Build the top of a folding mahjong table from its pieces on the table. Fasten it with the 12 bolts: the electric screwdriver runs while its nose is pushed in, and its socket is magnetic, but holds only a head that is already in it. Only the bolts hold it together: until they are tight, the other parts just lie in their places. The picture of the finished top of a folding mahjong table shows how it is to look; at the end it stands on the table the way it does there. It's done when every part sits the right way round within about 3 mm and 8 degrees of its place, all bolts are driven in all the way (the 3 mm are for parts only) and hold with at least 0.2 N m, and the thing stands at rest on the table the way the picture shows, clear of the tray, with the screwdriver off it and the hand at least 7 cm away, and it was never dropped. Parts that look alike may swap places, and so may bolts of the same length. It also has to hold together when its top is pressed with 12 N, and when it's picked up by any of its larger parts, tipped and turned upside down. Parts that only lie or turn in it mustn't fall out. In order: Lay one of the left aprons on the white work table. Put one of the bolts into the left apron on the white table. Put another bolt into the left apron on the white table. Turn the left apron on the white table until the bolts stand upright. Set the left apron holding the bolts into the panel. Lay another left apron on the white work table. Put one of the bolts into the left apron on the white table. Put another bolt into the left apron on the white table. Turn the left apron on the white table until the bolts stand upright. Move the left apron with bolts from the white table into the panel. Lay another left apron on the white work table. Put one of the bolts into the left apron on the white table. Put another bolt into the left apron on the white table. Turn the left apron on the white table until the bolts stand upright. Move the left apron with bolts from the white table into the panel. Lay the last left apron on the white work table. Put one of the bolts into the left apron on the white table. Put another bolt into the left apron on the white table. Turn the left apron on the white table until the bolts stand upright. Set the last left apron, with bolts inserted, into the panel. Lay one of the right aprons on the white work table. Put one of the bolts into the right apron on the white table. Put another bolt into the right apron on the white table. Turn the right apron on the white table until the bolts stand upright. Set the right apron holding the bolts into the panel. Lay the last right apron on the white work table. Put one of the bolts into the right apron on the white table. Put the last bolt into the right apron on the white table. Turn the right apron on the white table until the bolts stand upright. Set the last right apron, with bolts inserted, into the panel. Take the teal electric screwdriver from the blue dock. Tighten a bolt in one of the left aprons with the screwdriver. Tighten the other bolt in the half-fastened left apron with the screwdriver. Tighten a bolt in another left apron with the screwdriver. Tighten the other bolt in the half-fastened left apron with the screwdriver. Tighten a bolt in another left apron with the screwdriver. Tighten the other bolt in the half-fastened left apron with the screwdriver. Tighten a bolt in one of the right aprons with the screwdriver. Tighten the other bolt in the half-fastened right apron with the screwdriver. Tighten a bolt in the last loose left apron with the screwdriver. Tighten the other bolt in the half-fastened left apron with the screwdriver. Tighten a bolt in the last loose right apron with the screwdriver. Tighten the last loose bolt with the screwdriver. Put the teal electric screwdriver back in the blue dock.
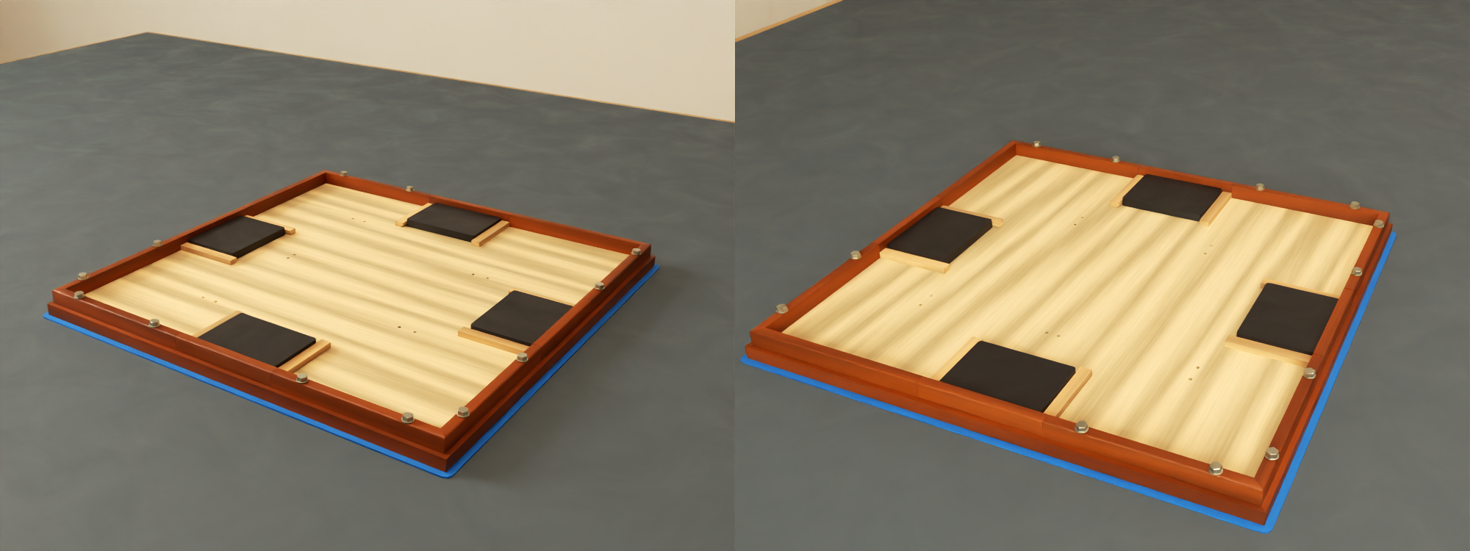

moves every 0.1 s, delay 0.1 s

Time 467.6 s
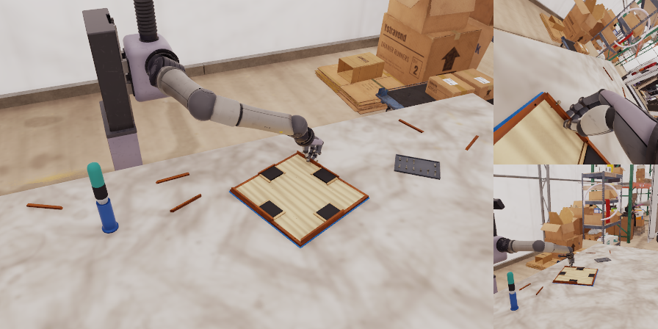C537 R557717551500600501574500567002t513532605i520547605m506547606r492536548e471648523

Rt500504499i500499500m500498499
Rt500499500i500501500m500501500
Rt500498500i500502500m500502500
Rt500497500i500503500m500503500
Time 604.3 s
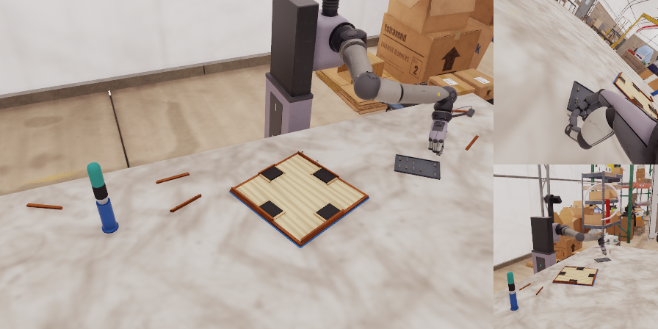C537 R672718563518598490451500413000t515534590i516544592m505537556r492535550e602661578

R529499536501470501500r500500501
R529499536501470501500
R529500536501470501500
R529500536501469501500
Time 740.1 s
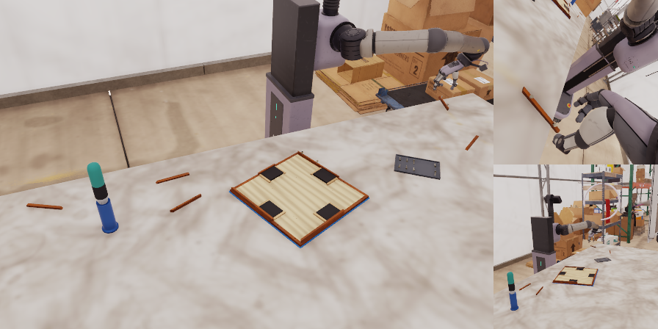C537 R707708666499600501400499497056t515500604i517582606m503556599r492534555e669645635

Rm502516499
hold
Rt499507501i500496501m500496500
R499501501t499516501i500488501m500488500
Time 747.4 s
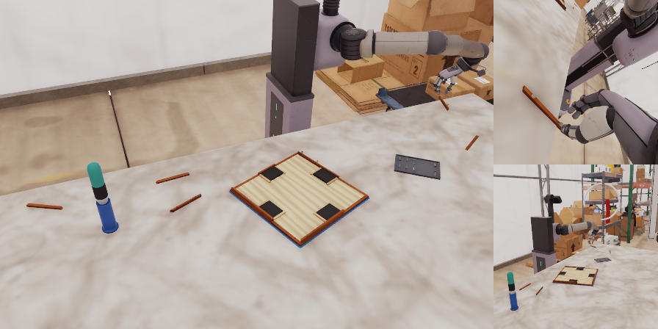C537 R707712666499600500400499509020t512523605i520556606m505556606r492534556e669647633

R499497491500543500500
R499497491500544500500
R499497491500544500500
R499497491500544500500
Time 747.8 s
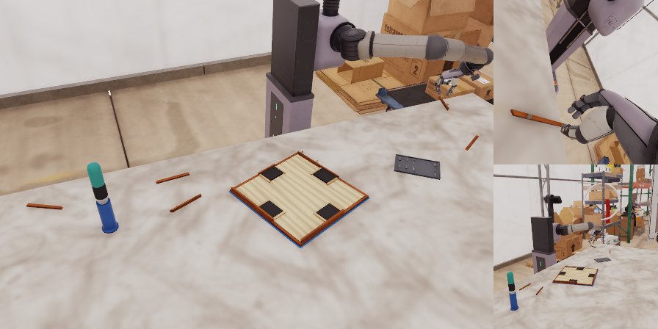C537 R708712663499600500416499555020t512523605i520556606m505556606r492534556e666646622

R499497491500544500500
R498497491500544500500
R499497491500544500500e470503461
R499497491501544500500
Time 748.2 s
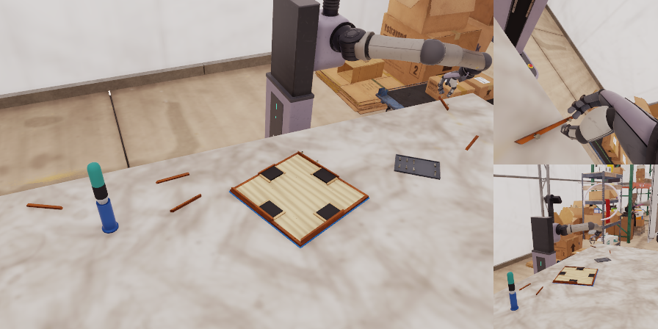C537 R708711659499600500456499590020t512523605i520556606m505556606r492534556e658645608

R499497491500545500500
R499497491500545500500
R498497492500544500500
R498498492500544500500
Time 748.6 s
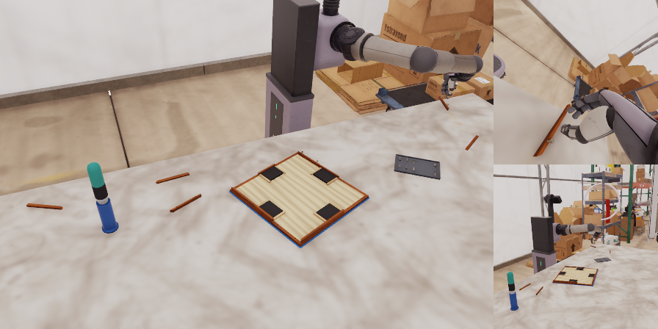C537 R708710655498600500508500600020t512523605i520556606m505556606r492534556e647647596

R499498492500544500500
R499497492500544500500
R499497492500544499500
R500497492500545499500
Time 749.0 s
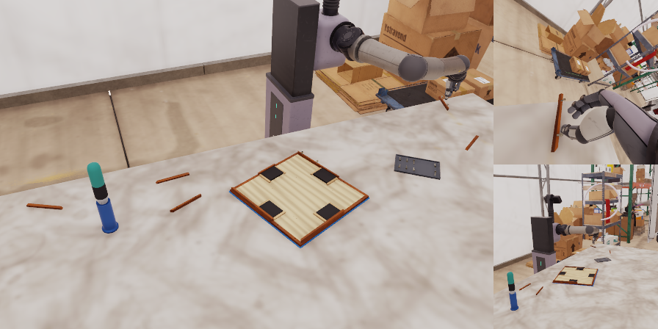C537 R707710652498600500562501579020t512523605i520556606m505556606r492534556e636653587

R500497491501545499500
R501497491500544499500
R501497491500543499500
R501498493500538499500
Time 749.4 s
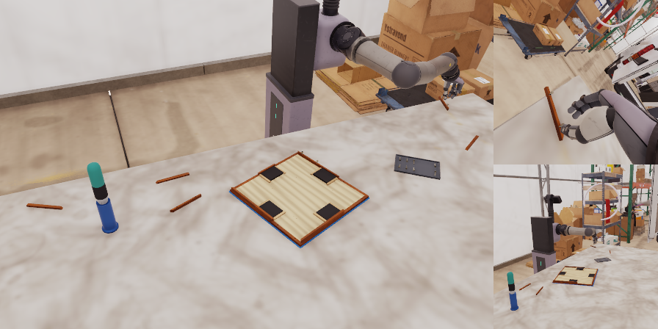C537 R707709649498600501591501542020t512523605i520556606m505556606r492534556e633655586

R500498494500532500500
R500499496500523500500
R500498498500515500500
R499499499500508500500
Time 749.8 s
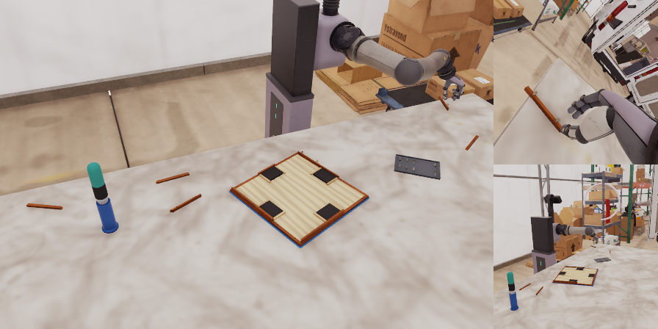C537 R707709646499600501600501503020t512523605i520556606m505556606r492534556e636652587

R499499500
hold
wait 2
Rt500503500i500497500m500498500
R500501501t501505499i500498499m500498499
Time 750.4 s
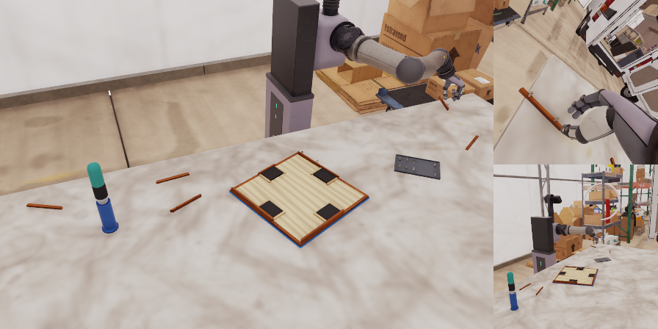C537 R707709646499600501600501496020t512523605i520556606m505556606r492534556e637652588

R500502501t501509498i499496499m500496499r500500498
R500505501t501512497i499494499m500494498
R500506501i499495499r500500497
R499507500i500496499
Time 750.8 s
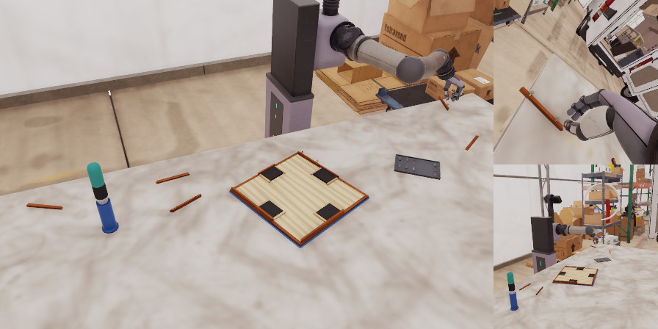C537 R707710646499600501600501496004t513534603i519550605m505550604r492534554e637651588

R499507500t499492502i501502501m500502501r500500502
R499506501m500503502
R500506501
R500504501
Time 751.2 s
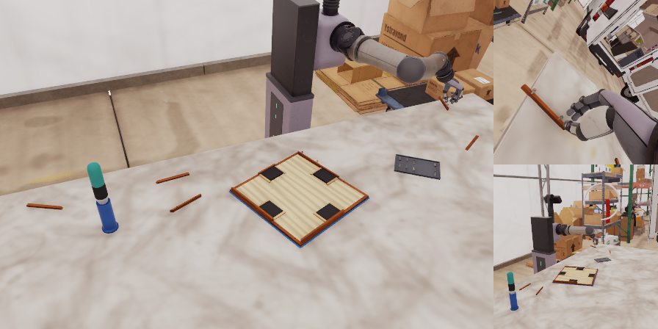C537 R707713646499600501600501496009t513529604i520551605m505551605r492534555e637651588

Ri500501500
hold
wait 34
R499499502
R500499504
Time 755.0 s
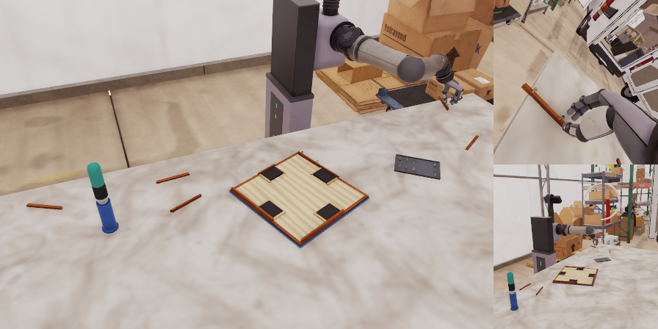C537 R707714646499600501600501496012t512527604i520552605m505552605r492534556e638651588

R500499509500499500500
R500500514500497500500
R500500519500497500500
R500500521500497500500e514492510
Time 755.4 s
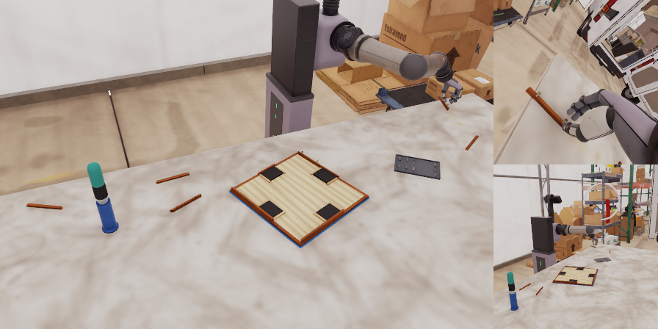C537 R708713649499600501600501498012t512527604i520552605m505552605r492534556e640650590

R500502519500497500500
R500507515
R500510510
R500511506
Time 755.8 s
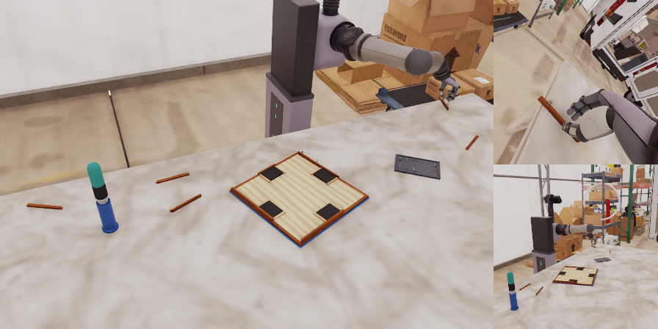C537 R708716655499600501600501501012t512527604i520552605m505552605r492534556e645647594

R499510503
R499508501
R499507501
hold
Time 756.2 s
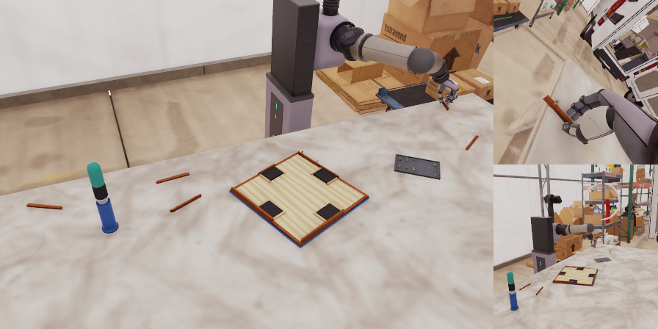C537 R708719656499600501600501501012t512527604i520552605m505552605r492534556e646646595

R499502501
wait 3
R500500501
hold
hold
Rt500504500i500495500m500495500
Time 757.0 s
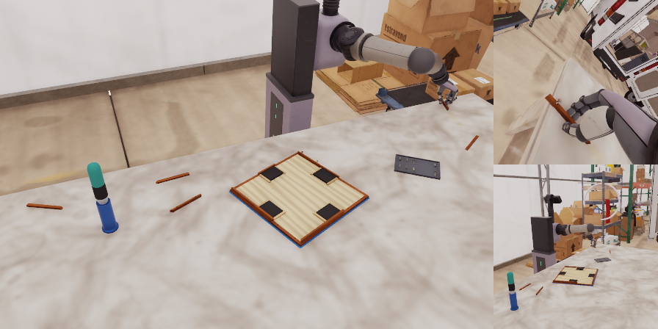C537 R708720656499600501600501501012t512527604i520552605m505552605r492534556e647647595

hold
Rt500505500i500495500m500494500
Rt500505500i500494500m500494500
Rt500502500i500494500
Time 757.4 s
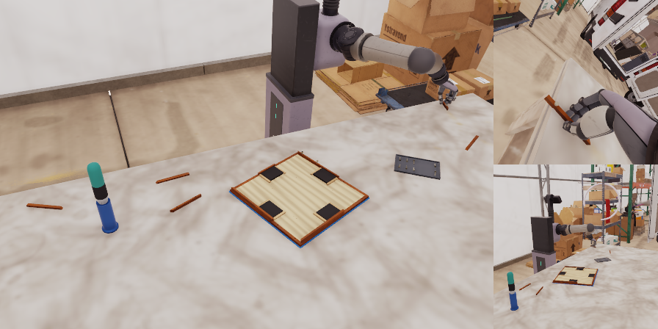C537 R708720656499600501600501501004t512530605i520547606m505546606r492534556e647646595

Rt501504499i499498499m500498499r500500499
R499500500t501508497i498498498m499497497r500500497
R499500500i499498498
Rt501511497i500496498m500494498
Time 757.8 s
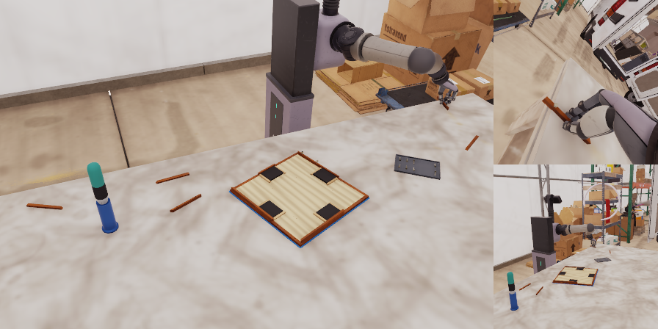C537 R708720656499600501600501501002t512530605i519544606m505545605r492534554e647646595

Rr500500498
Rr500500498
Ri499498499r500500498
Rr500500498
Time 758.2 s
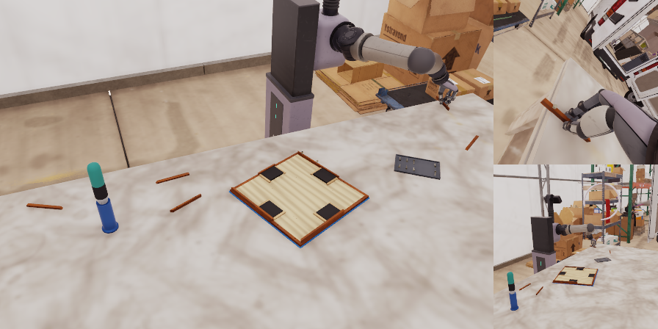C537 R708719656499600501600501501002t512530605i520543606m506545606r492534551e647647595

R499497501r500500498
R499495501r500501498
R500492501t502511497
R500491501
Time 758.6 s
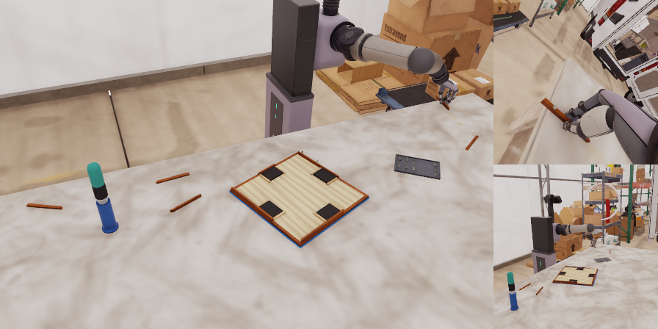C537 R707719656499600501600501501002t512530605i520543606m506545606r492535549e647647595

R500492501r500501499
R500494501
R500496500
hold
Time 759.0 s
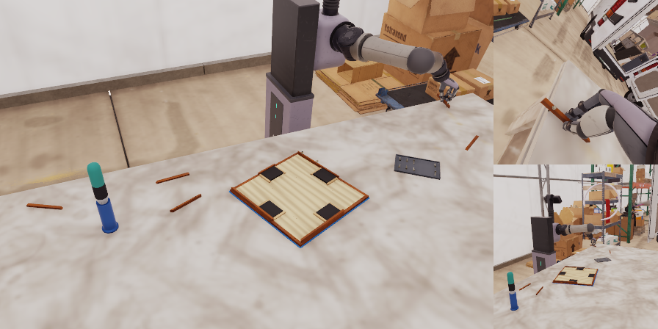C537 R708716656499600501600501501002t512530605i520543606m506545606r492536548e646646595

hold
hold
hold
hold
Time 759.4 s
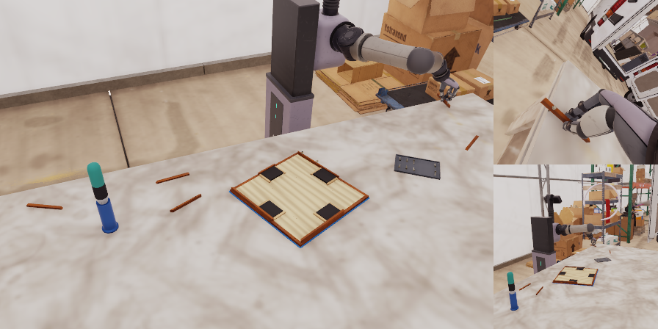C537 R708716656499600501600501501002t512530605i520543606m506545606r492536548e646646594

hold
Rt503512497i500499499
hold
hold
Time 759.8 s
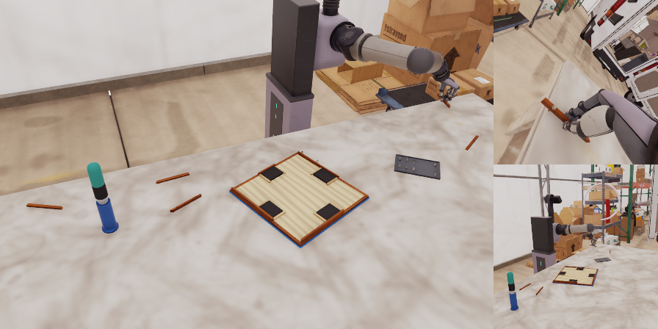C537 R708716656499600501600501501002t512530605i520543606m506545606r492536548e646646595

hold
hold
hold
hold
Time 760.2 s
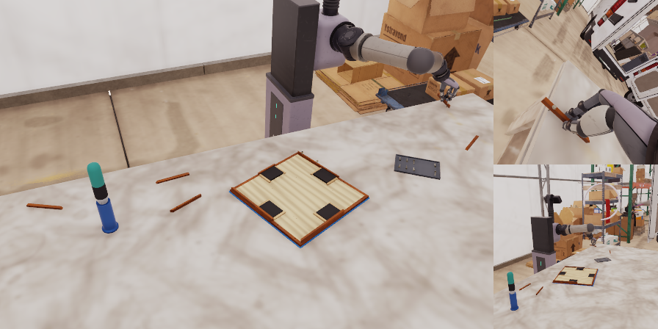C537 R708716656499600501600501501002t513530605i520543606m506545606r492536548e646646595

Rm499494497
hold
hold
hold
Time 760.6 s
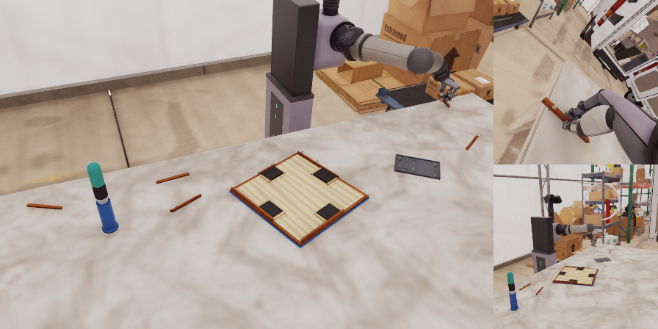C537 R708716656499600501600501501002t513530606i520543606m506545606r492536548e646646595

R499499501
R499493501
R499485501
R499470501
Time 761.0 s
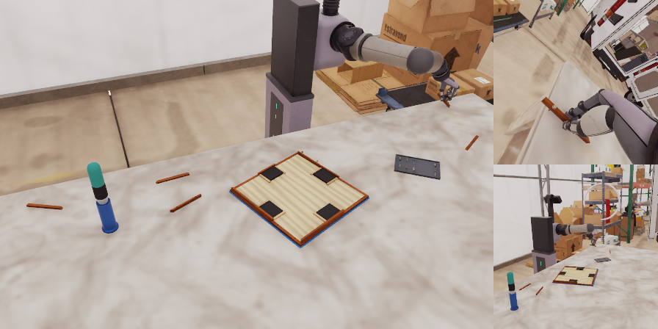C537 R708715656499600501600501501002t513530606i520543606m506545606r492536548e646646594

R499458499499501500500
R501458487499507500500
R504467472500515500500
R507481455500522500500
